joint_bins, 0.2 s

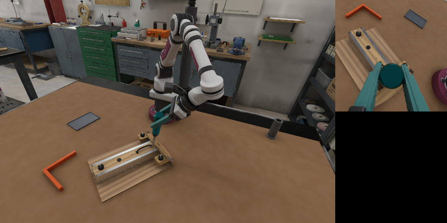R joints -41 34 89 -69 110 -95, 340 117 229, 1 -71 -70, -94 -24 23, 34. Camera 785 337 599, -78 -30 -55, -39 92 4

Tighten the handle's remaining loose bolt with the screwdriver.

128 128 128 128 128 128 80
